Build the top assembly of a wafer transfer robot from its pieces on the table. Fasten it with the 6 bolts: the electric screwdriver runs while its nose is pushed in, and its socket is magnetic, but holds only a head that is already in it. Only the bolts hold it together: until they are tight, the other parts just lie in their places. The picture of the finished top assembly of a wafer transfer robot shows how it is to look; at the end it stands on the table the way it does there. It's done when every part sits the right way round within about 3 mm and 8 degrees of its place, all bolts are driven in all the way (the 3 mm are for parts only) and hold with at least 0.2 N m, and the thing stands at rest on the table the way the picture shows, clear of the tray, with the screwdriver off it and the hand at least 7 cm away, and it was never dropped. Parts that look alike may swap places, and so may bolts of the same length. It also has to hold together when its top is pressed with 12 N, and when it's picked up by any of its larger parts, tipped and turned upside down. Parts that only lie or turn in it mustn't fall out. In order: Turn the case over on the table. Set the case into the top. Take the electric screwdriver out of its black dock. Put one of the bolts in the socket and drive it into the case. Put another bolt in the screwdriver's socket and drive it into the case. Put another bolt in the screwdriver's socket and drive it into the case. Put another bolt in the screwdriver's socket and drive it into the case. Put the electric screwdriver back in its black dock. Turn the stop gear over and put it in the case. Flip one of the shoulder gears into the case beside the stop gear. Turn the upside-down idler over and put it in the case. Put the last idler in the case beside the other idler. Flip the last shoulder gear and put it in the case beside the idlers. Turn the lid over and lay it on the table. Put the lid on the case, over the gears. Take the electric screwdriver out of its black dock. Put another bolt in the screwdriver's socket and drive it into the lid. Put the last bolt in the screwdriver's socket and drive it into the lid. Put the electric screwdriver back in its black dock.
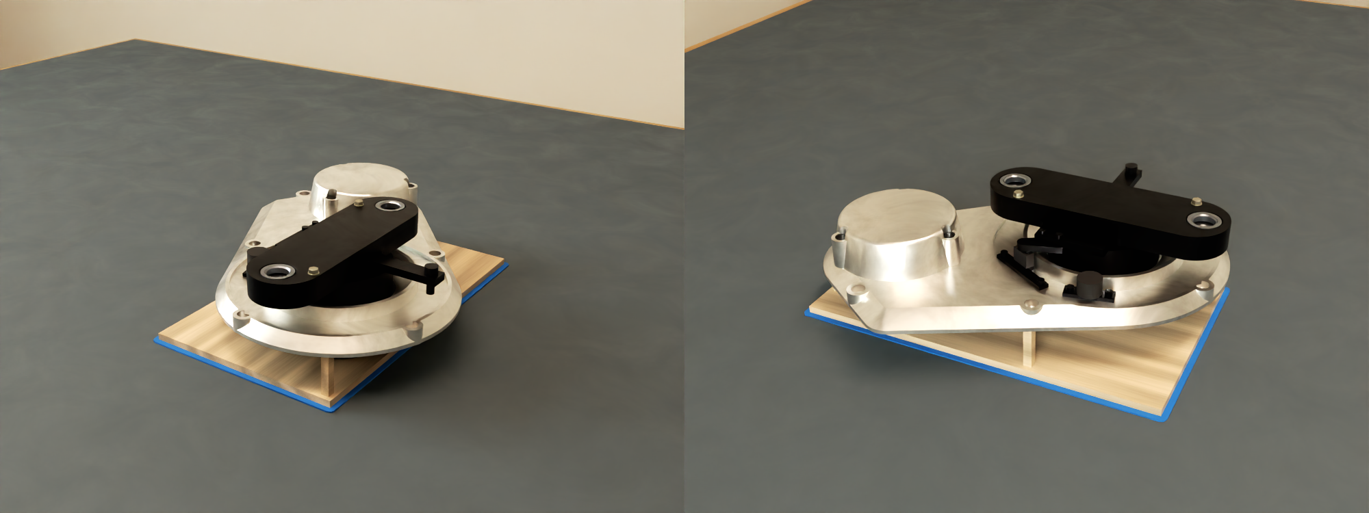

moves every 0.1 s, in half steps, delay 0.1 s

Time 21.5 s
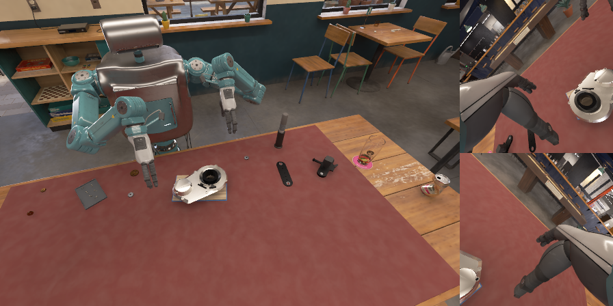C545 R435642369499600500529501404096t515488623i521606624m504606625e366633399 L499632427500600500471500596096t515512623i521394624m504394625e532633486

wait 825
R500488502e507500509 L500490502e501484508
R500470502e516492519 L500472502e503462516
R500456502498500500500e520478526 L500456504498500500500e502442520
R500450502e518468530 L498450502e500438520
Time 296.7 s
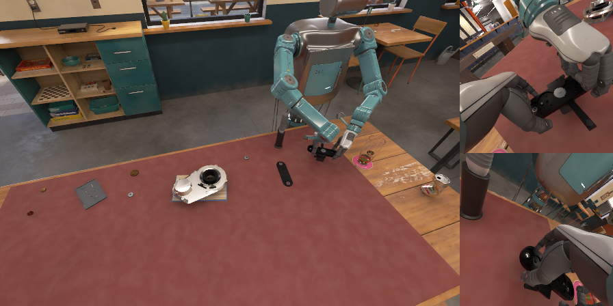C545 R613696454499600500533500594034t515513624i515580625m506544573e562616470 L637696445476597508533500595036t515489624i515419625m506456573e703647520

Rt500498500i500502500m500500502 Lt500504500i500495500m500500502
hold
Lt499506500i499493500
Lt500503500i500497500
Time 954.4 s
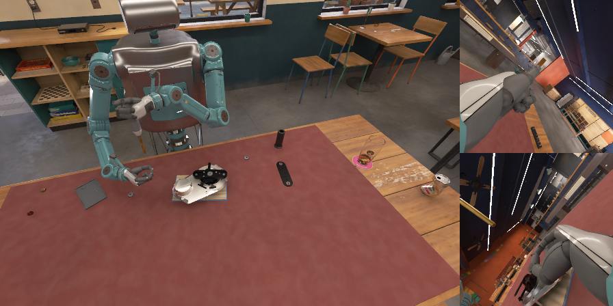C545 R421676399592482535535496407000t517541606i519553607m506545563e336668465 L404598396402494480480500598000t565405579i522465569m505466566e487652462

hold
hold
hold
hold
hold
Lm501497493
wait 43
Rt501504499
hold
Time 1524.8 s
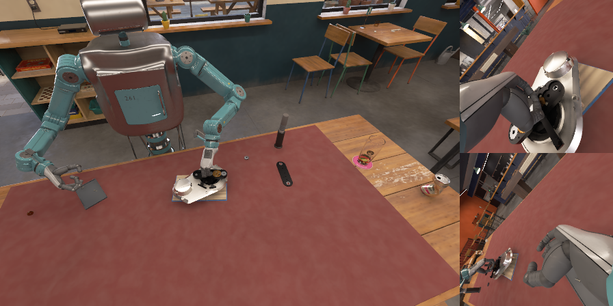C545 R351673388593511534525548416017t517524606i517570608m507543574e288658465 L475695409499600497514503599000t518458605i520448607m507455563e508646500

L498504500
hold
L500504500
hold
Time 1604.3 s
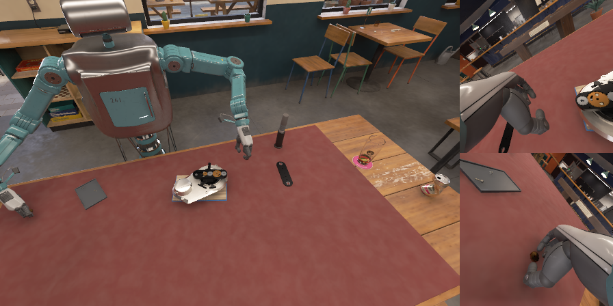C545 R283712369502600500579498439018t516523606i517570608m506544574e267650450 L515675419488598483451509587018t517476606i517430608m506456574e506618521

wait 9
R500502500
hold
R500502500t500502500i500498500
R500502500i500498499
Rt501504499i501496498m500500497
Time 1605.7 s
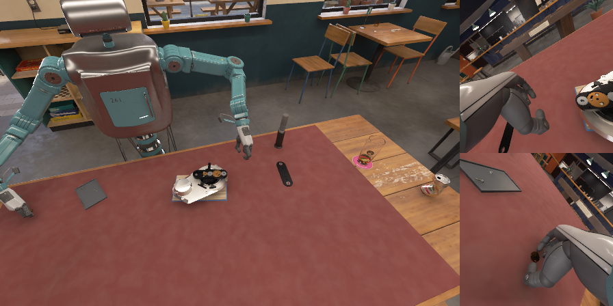C545 R283712369502600500579498439018t516524606i517570608m506544574e267650450 L515675420488598483451509587018t517476606i517430608m506456574e506618521

R500502500t501505499i501494498
R500502500t500503500i500497500m500500497
Rt500503500i500497500m500500497
Rt500504500i500497500m500500497
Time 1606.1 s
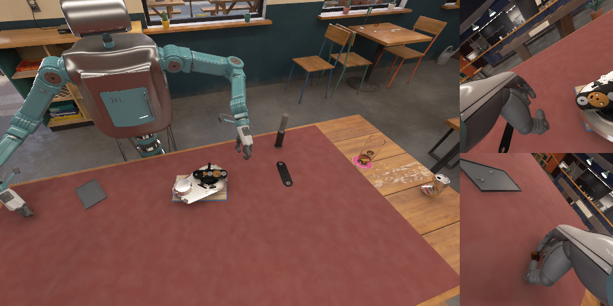C545 R283713369502600500579498439011t517528605i518565606m506544571e267650450 L515675420488598483451509587018t517476606i517430608m506456574e506618521

R500502500t501504499m500500497
Rt500502500m500500497
Rt500502500i500497500m500500497
Rt500503499m500500497
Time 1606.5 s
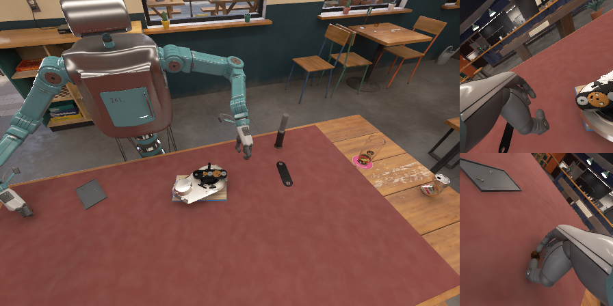C545 R283713369502600499579498439008t517531605i518563606m506544567e267650450 L515675420488598483451509587018t517476606i517430608m506456574e506618521

Rt501504499i501496499m500501498
Rt501505498i501495498m500501498
Rm500501498
hold
Ri501494498
hold
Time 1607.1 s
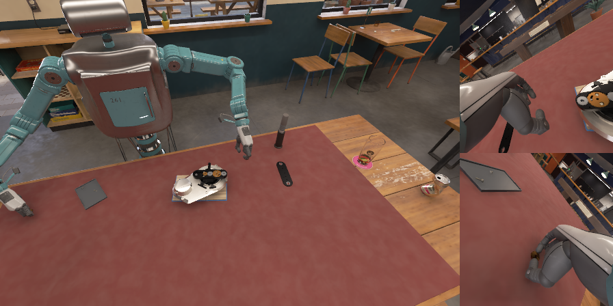C545 R283713369502600499579498439008t518531606i518563607m506545563e267650450 L515675420488598483451509587018t517476606i517430608m506456574e506618521

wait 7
R500500500
R500496500
R500490500t500505498
R500484500
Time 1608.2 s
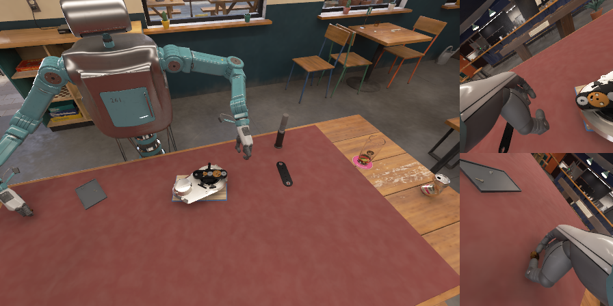C545 R283712369502600500579498439008t518531606i518563608m506545563e267650450 L515675419488598483451509587018t517476606i517430608m506456574e506618521

R500480500
R500476498
R500476498
R500486500
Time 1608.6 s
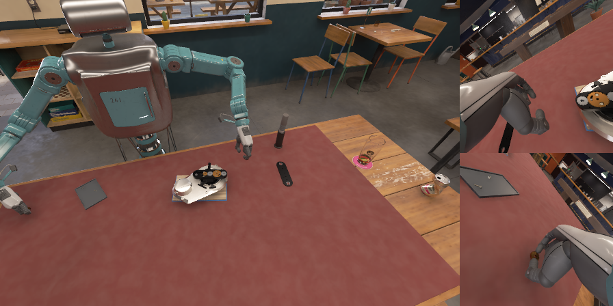C545 R283708368502600499579498439008t518531606i518563608m506545563e266649451 L515675420488598483451509587018t517476606i517430608m506456574e506618521

hold
hold
hold
Ri501494497
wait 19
Rt499504499
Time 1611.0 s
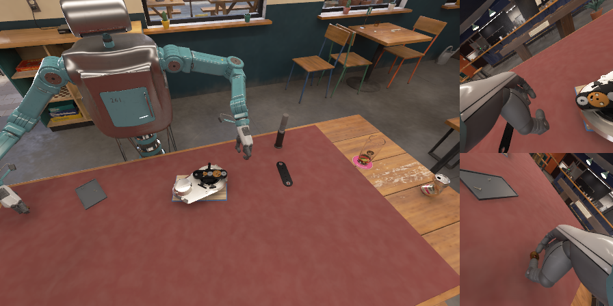C545 R283707369502600500579498439008t518531606i518563608m506545563e265648451 L515675420488598483451509587018t517476606i517430608m506456574e506618521

hold
hold
Rt500505498
hold
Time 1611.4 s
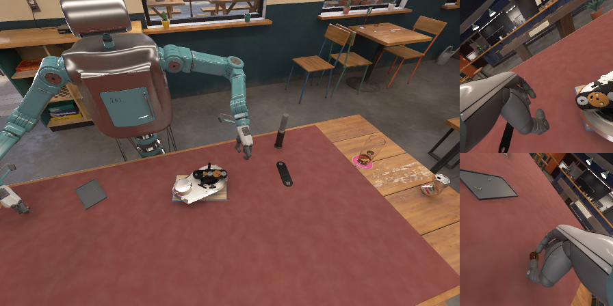C545 R283707369502600500579498439008t517531607i518562607m506545563e265648451 L515675420488598483451509587018t517476606i517430608m506456574e506618521

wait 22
Rt501506497
hold
hold
hold
hold
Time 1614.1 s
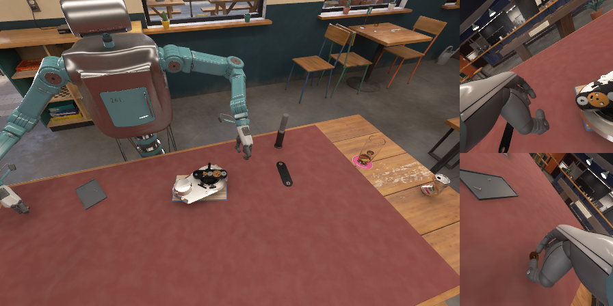C545 R283707369502600500579498439008t518531607i518562607m506545563e265648451 L515675420488598483451509587018t517476606i517430608m506456574e506618521

Rt500506497
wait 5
Ri501495498
hold
hold
hold
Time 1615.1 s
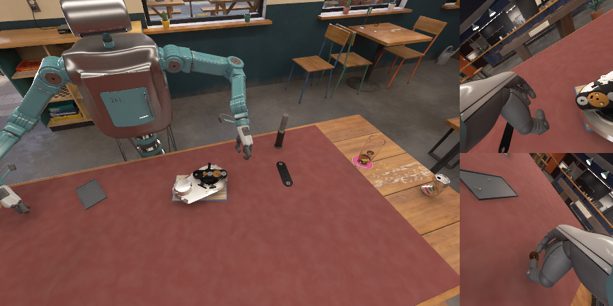C545 R283707369502600500579498439008t517531607i518562608m506545563e265648451 L515675420488598483451509587018t517476606i517430608m506456574e506618521

hold
hold
R504498500
R518486506500498500500
R535474509
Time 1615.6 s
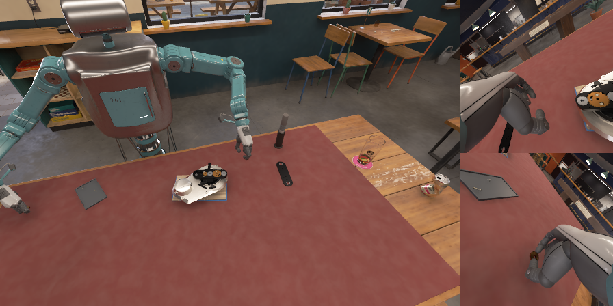C545 R284706369502600500579498439008t517531607i518562608m506545563e265648451 L515675419488598483451509587018t517476606i517430608m506456574e506618521

R557464513500496500500
R577464517502496500500
R591466518502494500500
R599472518
